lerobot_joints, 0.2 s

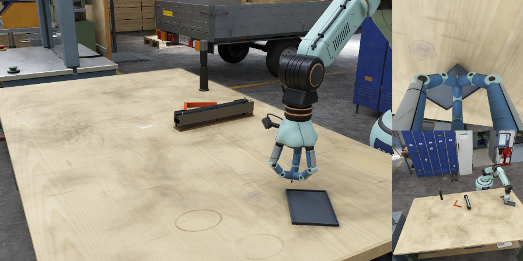R joints -14 38 75 -3 56 -146, 562 144 42, 1 1 -100, -95 31 -1, 0, tips 0 -8 132, 7 4 132, -6 3 131. Torso joints 155. Base. Camera 1169 836 489, -43 -84 -34, -89 46 -1
{"j1.pos": -14.0, "j2.pos": 38.3, "j3.pos": 75.1, "j4.pos": -3.3, "j5.pos": 55.6, "j6.pos": -146.2, "grip.pos": 0, "thumb_x.pos": 0.0, "thumb_y.pos": -8.5, "thumb_z.pos": 131.9, "index_x.pos": 7.0, "index_y.pos": 3.6, "index_z.pos": 132.1, "middle_x.pos": -6.4, "middle_y.pos": 3.1, "middle_z.pos": 131.4, "t1.pos": 155.0, "forward.pos": 0.0, "left.pos": 0.0, "turn_left.pos": 0.0}

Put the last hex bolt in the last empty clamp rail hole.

{"j1.pos": -14.0, "j2.pos": 37.5, "j3.pos": 74.6, "j4.pos": -3.3, "j5.pos": 56.8, "j6.pos": -146.2, "grip.pos": 0, "thumb_x.pos": 0.0, "thumb_y.pos": -6.1, "thumb_z.pos": 129.9, "index_x.pos": 3.9, "index_y.pos": 0.8, "index_z.pos": 129.1, "middle_x.pos": -6.4, "middle_y.pos": 2.5, "middle_z.pos": 132.2, "t1.pos": 155.0, "forward.pos": 0.0, "left.pos": 0.0, "turn_left.pos": 0.0}
